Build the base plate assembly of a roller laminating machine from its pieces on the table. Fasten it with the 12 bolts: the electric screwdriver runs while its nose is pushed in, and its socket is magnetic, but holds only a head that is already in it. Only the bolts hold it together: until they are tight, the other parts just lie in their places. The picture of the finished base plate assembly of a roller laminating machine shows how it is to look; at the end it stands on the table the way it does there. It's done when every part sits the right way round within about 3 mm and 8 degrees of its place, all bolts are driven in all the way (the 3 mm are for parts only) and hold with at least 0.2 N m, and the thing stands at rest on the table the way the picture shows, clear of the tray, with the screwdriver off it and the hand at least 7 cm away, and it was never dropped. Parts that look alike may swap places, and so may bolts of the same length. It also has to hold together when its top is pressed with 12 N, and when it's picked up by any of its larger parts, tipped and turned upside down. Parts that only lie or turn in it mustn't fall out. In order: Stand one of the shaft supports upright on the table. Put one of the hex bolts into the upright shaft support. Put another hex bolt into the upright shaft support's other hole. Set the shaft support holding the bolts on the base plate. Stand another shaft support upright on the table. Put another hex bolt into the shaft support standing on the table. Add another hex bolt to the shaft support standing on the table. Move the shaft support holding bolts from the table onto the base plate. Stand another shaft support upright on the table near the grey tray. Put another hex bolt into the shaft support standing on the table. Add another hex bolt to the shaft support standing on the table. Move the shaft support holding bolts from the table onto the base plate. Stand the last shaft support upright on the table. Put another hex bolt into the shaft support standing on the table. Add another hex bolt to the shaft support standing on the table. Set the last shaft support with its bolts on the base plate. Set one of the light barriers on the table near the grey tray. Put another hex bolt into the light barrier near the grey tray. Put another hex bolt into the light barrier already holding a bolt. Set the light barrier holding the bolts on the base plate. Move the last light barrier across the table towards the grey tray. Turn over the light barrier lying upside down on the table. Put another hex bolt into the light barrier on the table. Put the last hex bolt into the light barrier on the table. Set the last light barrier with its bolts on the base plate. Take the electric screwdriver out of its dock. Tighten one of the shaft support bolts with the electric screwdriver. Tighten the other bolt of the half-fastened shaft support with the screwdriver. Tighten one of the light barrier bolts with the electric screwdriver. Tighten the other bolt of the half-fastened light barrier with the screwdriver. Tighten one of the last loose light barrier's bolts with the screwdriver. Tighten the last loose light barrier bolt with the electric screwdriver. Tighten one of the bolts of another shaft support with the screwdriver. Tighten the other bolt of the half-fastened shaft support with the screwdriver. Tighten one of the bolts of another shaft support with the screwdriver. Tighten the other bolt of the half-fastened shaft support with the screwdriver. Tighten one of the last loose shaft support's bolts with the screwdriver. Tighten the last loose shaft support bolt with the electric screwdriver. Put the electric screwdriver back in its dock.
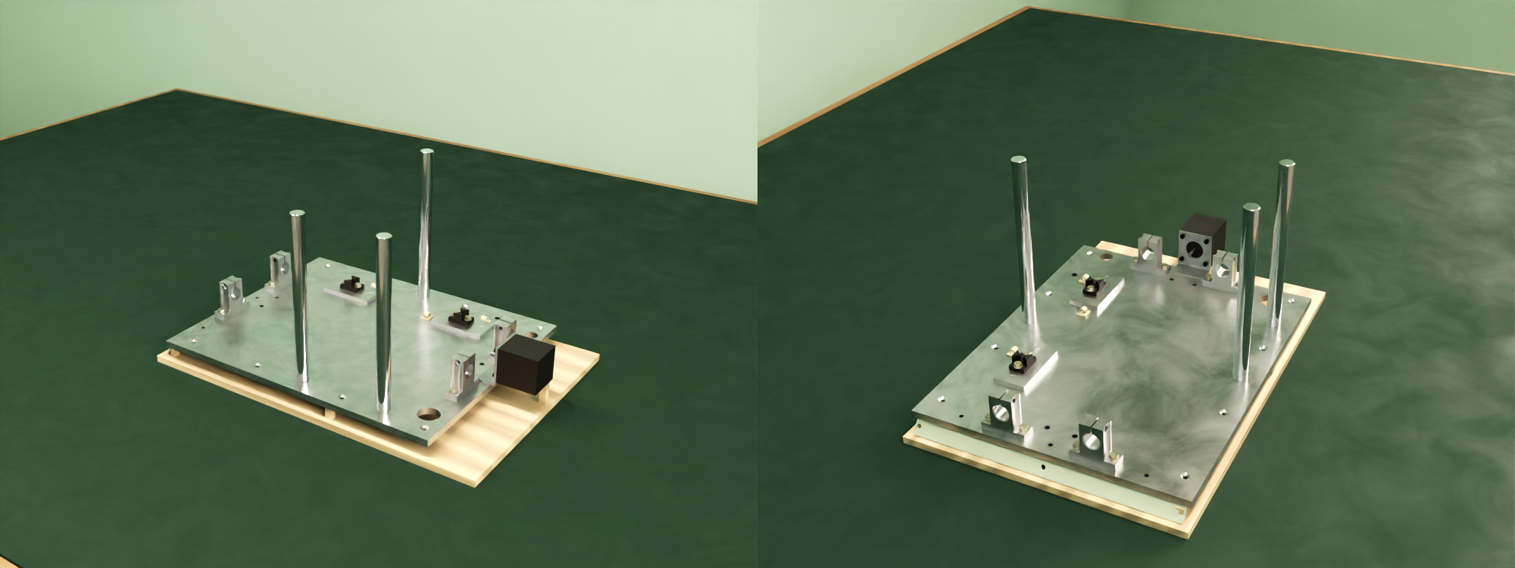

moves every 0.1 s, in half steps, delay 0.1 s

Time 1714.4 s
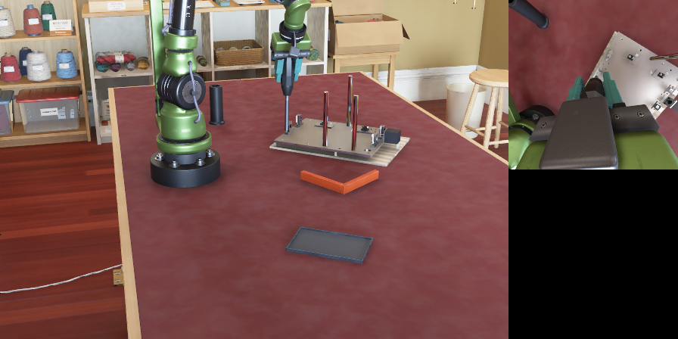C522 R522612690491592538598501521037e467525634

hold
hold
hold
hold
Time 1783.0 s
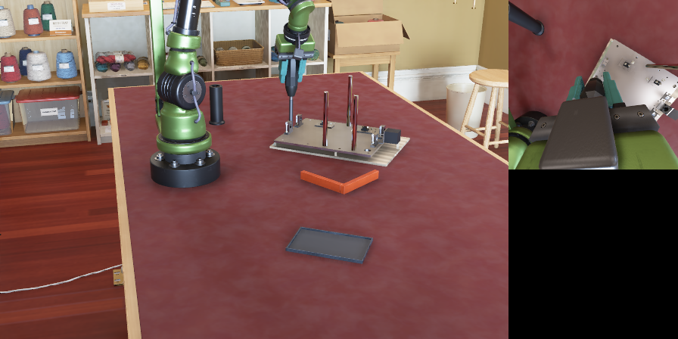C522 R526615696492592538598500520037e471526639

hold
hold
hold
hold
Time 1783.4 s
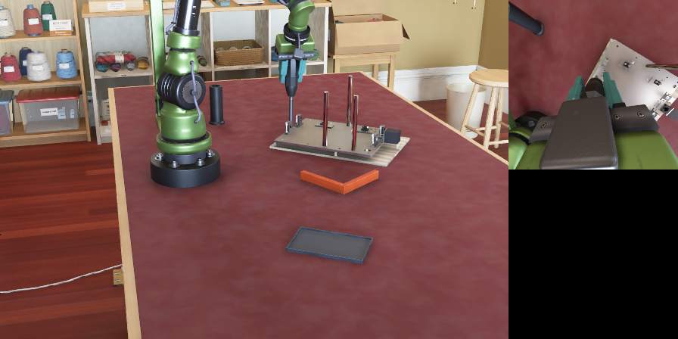C522 R525615696491592538598500521037e471526639

hold
hold
hold
hold
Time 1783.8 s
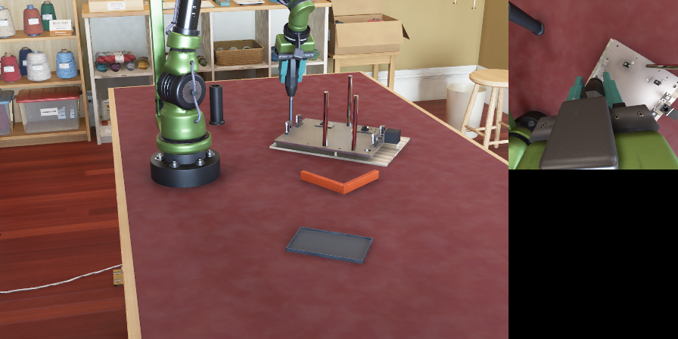C522 R526615696492592538598500520037e471526639

hold
R500508500
hold
hold
hold
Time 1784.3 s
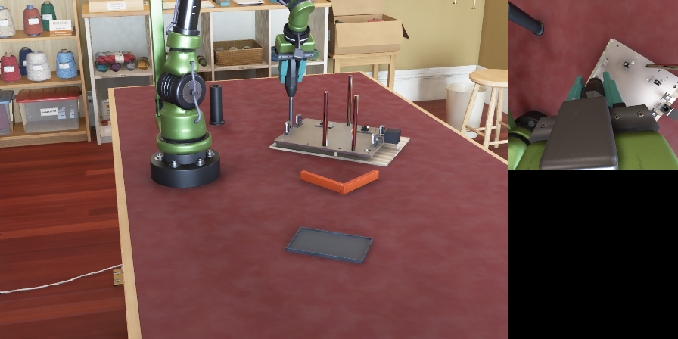C522 R526615696492592538598500520037e471526639

R500508500
hold
hold
hold
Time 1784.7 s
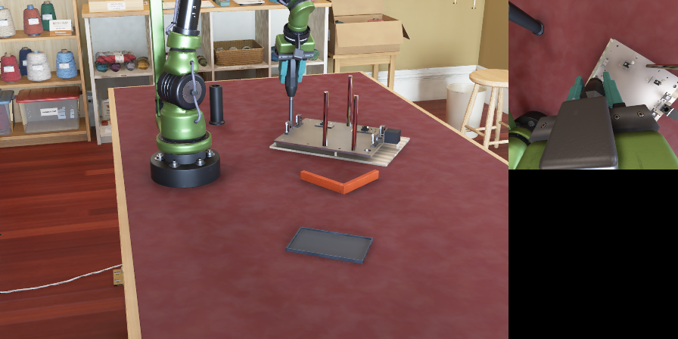C522 R526615696492592538598500520037e471526639

hold
hold
hold
hold
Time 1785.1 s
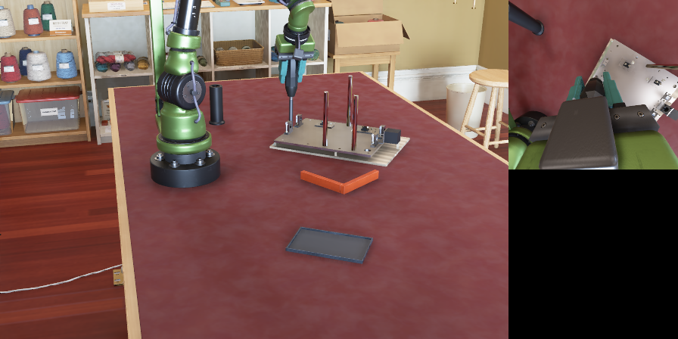C522 R526615696492592538598500520037e471526639

hold
hold
hold
hold
hold
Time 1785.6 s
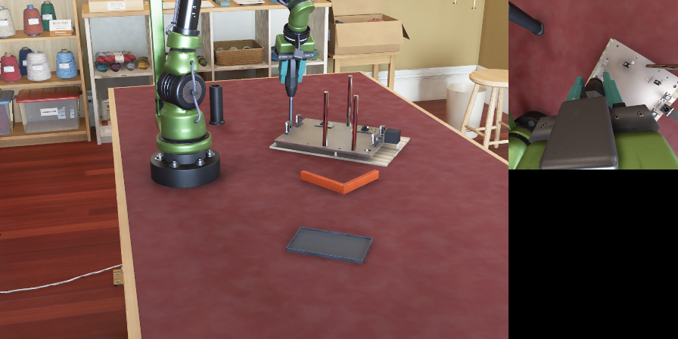C522 R526615696492592538598500520037e471526639

hold
R500504500
R500498500
R500490500
R500480500
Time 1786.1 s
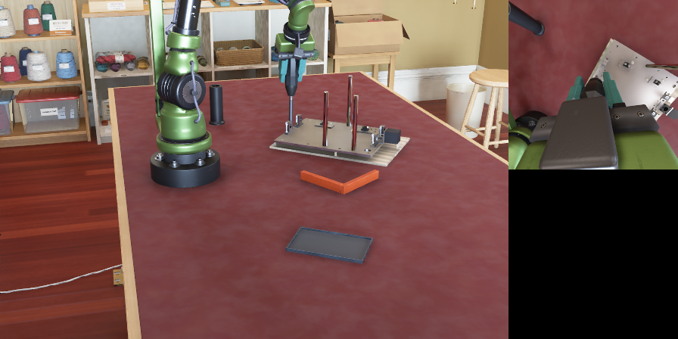C522 R525614696492592538598500520037e471526638

R500466500
R503456503500502500500
R514458509500506500500
R527464517500510500500
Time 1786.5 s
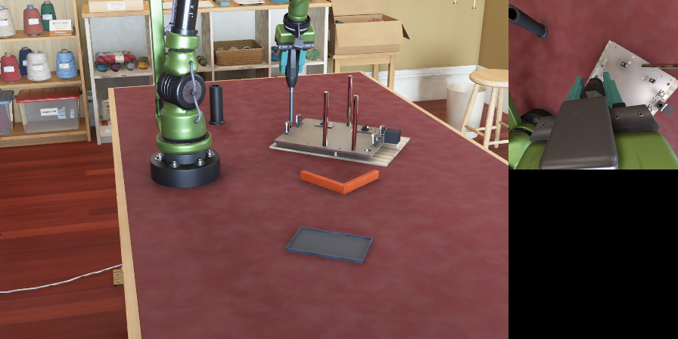C522 R527605697493592538598500518037e469525637

R545476527500516500500
R562488535500522497500
R571502543500526497500
R573512544501526498500e552518535
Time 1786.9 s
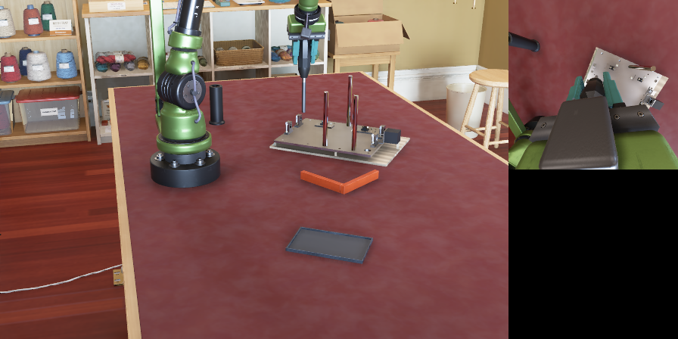C522 R539604704499592538600499504037e476528643

R561516536501522498500
R545514527501518498500
R526510516
R512506507500504500500
